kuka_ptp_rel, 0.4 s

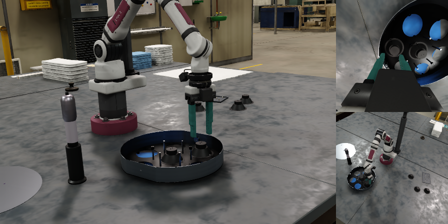R joints -4 39 100 -13 48 8, 418 29 72, 1 -1 -100, -26 -97 1, 42. Camera 1169 -741 435, -73 63 -27, 66 75 -5

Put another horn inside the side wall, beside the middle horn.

PTP_REL {A1 -11.43, A2 -7.61, A3 9.66, A4 0.41, A5 -2.34, A6 -1.73}
